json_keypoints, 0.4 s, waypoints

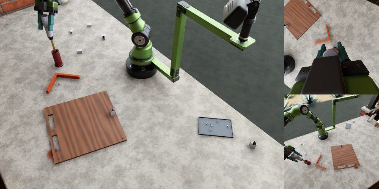R 353 -296 247, 44 37 -82, 64 -76 0, 39. Camera 659 857 970, -41 -54 -74, -79 61 0
{"arm": {"points": [300.3, -339.9, 345.6, 334.2, -273.1, 247.3, 372.2, -318.2, 247.5]}}

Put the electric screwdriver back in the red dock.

{"arm": {"points": [299.4, -341.4, 296.2, 336.5, -278.5, 197.8, 368.1, -316.0, 198.0]}}
